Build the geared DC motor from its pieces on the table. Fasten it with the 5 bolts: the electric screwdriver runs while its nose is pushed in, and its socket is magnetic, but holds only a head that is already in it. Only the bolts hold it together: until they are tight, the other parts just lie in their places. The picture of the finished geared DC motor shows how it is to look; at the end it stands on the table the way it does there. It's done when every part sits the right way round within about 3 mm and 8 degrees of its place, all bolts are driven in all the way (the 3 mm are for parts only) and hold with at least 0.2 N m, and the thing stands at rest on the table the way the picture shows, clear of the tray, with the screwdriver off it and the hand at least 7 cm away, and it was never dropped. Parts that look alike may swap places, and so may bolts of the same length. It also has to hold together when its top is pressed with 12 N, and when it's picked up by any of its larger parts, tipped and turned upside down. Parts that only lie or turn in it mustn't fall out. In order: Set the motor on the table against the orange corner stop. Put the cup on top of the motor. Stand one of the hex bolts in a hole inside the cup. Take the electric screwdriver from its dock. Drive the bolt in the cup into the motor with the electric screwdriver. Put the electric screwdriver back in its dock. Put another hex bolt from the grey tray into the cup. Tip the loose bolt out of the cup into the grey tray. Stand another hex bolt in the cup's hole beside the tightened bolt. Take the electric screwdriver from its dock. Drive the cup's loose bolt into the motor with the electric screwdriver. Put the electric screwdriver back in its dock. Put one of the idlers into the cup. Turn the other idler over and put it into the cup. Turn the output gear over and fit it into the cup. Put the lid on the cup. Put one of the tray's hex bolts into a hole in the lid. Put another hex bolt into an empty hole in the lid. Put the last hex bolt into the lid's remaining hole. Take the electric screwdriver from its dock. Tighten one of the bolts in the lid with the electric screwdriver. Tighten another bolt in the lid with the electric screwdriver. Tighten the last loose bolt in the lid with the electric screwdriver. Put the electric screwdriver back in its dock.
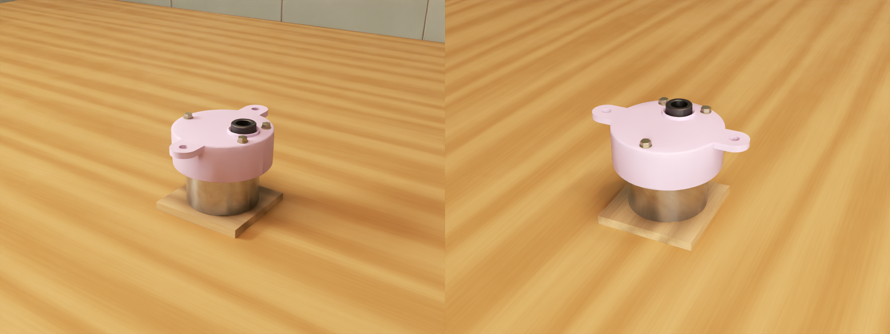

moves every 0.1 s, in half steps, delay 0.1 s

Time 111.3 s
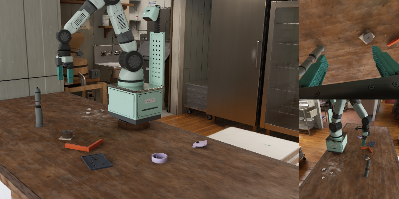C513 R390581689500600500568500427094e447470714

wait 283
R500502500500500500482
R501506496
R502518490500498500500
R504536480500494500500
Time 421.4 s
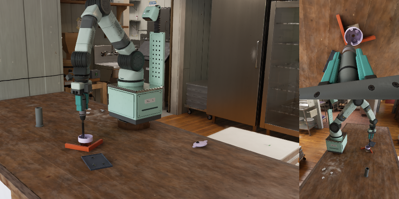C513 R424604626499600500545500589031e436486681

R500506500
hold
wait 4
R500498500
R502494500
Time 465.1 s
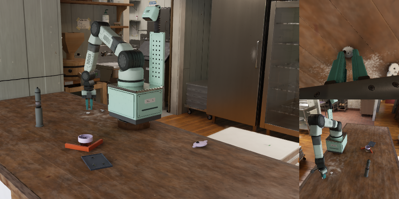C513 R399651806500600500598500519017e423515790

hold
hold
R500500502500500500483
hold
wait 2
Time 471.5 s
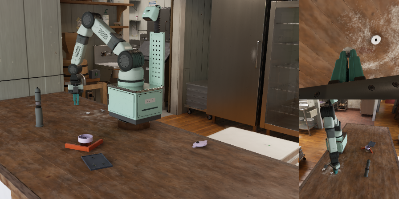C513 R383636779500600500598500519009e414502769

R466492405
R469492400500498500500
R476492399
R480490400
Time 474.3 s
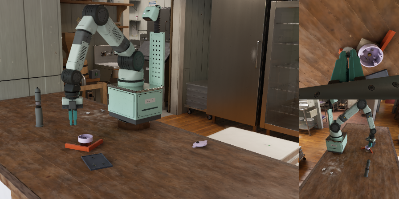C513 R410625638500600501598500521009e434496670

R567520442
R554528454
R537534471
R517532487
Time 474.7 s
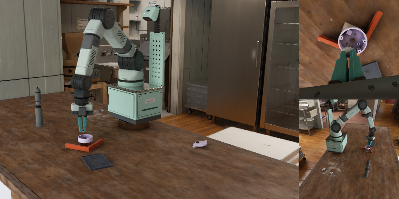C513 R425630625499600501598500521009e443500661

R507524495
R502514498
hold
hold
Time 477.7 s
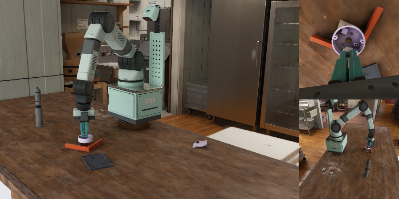C513 R426635624500600501598500521009e444504657

R500504500
hold
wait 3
R500500500
R500504500
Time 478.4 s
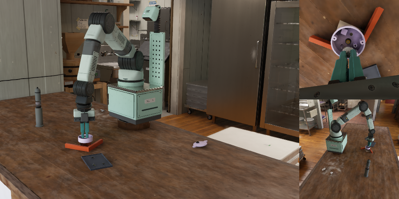C513 R426636624499600501598500521009e444505656

R500506500
hold
hold
hold
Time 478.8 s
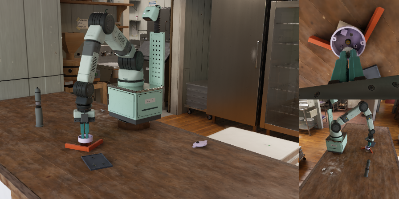C513 R426637624499600501598500521009e443505656

hold
hold
hold
R500502500
R500504500
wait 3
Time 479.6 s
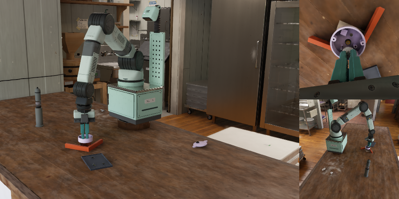C513 R426637624499600501598500521009e443506656

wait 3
R500500500500500500514
R500500500500500500506
hold
hold
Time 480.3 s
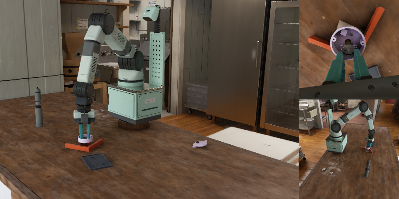C513 R426637624499600501598500521016e443506656

hold
R498498500
R498496500
R501488496
R504480493
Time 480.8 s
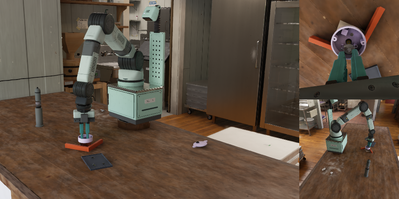C513 R426637624499600501598500521015e443506656

R505478485
R504484480
R503490484
R502494492
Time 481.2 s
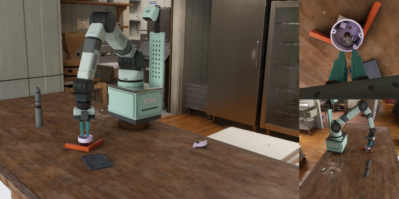C513 R427633621499600501598500521015e445504657

R501498496
hold
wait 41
R500498502500500500510
R499494504500502500500
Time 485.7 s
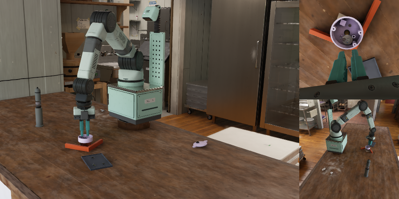C513 R427632620499600501598500521015e446503657

R491486514500504500500
R477480532500508500500
R462478556500512500500
R454482574500516500500
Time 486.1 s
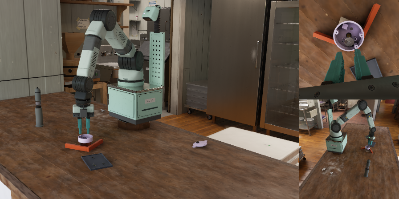C513 R426631622499600501598500519025e445501659

R452486584500514500500
R454490586500512500500
R455494591500512500500
R458498594500510500500
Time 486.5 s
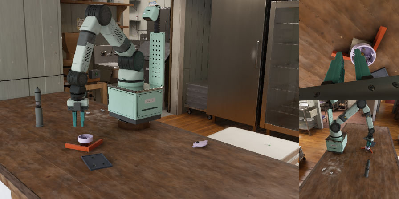C513 R415627640500600501600500508025e437495669

R465498593500508500500
R466500597500506500500
R468500596500506500500
R472500598500506500500
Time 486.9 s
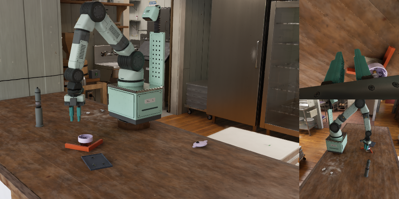C513 R408626660500600501600500502025e429491680

R475500603502506500500
R482502600502506500500
R485500603500506500500
R489498602500506500500
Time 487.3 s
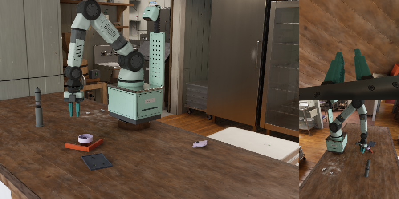C513 R402627681500600501600500497025e422489692

R492498598500508500500
R496500601500510500500
R499500604500514500500
R504500603500514500500
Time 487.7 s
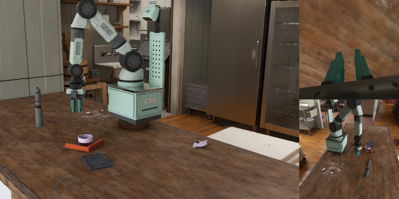C513 R401626703500600500600500492025e416488708

R505500603502516500500
R510500602502520500500
R510500600500524500500
R512500602500530500500
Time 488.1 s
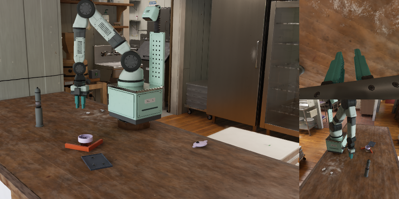C513 R402626724500600501598500480025e414487724

R515500599500532500500
R518498602500532500500
R519500598500530500500
R517506595500530500500
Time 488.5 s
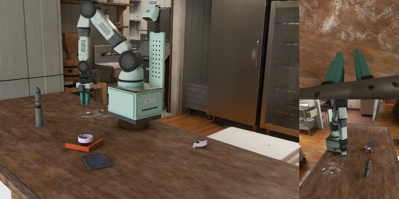C513 R405626743500600500592500461025e417487743

R522510594500532498500
R527510597502532498500
R530508594502530500500
R532512592500532500500
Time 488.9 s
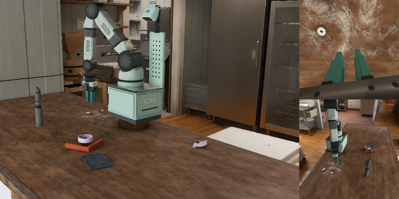C513 R410628766500600500579500439025e422489759

R533520590500532500500
R533528586500530500500
R530534573500526500500
R523540558502524500500
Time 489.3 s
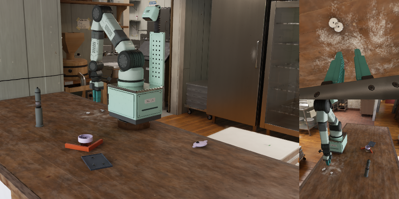C513 R417632785500600500563500423025e429493775

R514542540502520500500
R508536520502512500500
R503524507500508500500
R498512502
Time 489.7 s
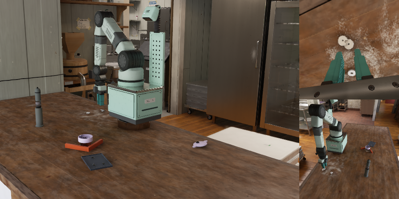C513 R421640794500600500552500415025e430501784

R498506500
hold
R500500500
hold
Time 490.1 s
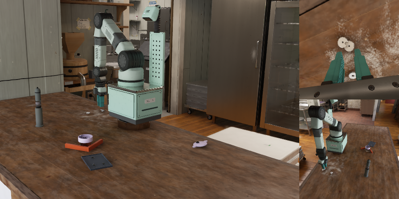C513 R420642794500600500551500414025e429502785

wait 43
R500500500500498500515
R502502500502496498500
R502502500506490493500
R504504501509480487500
R507506504511466484500
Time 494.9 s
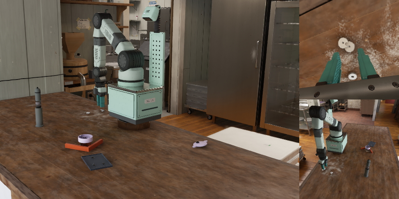C513 R421642794502600502554500416040e426503783

R509506506516454483500
R509506508518450483500
R507508507522450482500
R509508508526460481500
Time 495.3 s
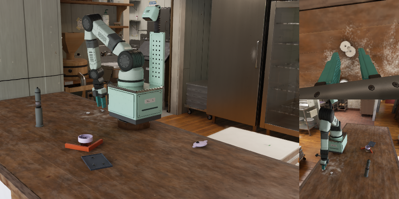C513 R422643795510599512573500432040e412506770

R511508508531480480500
R508508510530494482500
R505506507525500487500
R503506505516500491500
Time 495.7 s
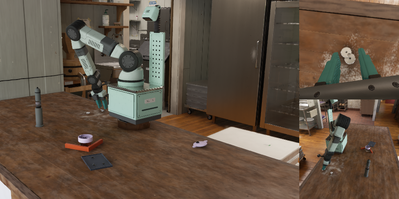C513 R424645797520591535587500451040e393518745

R502506502
hold
R500504498
R500502498502500500500
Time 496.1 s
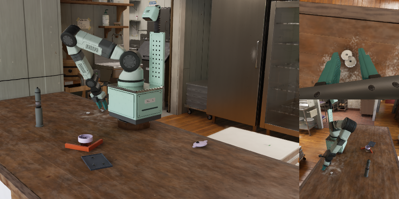C513 R425646797524588541587500451040e389524738

hold
hold
hold
hold
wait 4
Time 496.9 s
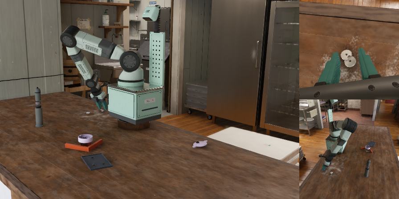C513 R425646797524588542587500451040e389525737

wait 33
R500502500
R500506500
R500508500
R500506502
R500506502
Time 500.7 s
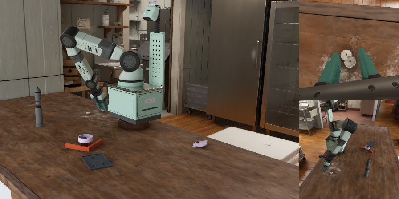C513 R425648797524588542587500451040e388526737

R500506502
hold
R500502500
hold
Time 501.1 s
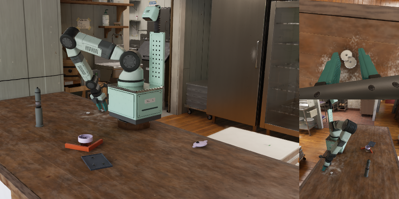C513 R425648797524588542587500450040e388527737

R500500500
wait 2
R500500500500500500497
hold
R500500500500500500497
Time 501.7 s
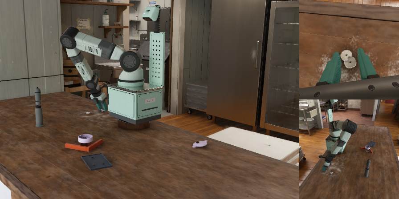C513 R425649797524588542587500450037e388527737

hold
R500500500500500500497
hold
R500500500500500500497
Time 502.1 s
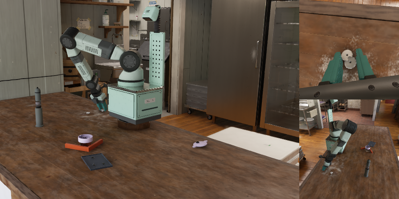C513 R425649797524588542587500450031e388527737

hold
R500500500500500500497
hold
R500500500500500500497
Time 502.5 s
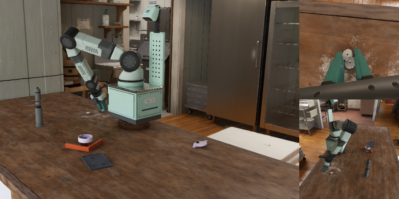C513 R425649797524588542587500450024e388527737

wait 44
R500500500500500500515
hold
hold
hold
hold
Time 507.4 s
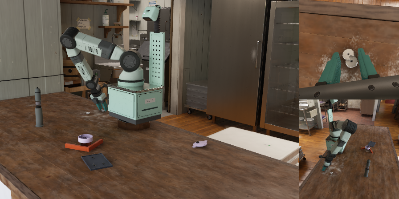C513 R425649797524588542587500450039e388527737

hold
hold
hold
hold
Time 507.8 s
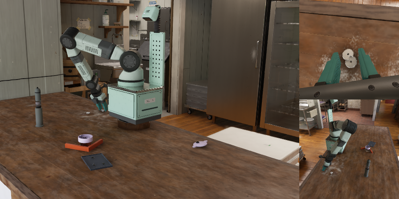C513 R425649797524588542587500450039e388527737

hold
hold
hold
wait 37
R500500500500498500500e502498502
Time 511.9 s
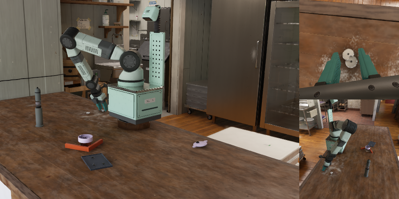C513 R425649797524588542587500450039e388527737

R500500500500494500500
R500500500502486500500
R500500500502480498500
R500500500502476498500
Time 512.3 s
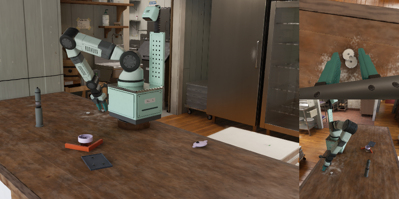C513 R425649797521587544590501457039e388528736

R500500500504474499500
R500500500504476499500
R500500500502484498500
R500498500500490500500
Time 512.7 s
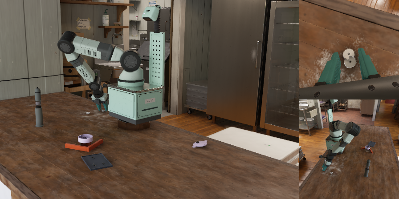C513 R424649798514586549596500473039e386533730

R500500500500496500500
R500500500
hold
hold
R500500500500500500497
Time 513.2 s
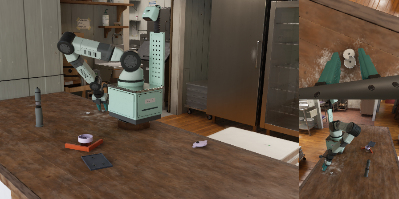C513 R424648797513586550597500475039e385534729

hold
R500500500500500500497
hold
R500500500500500500497
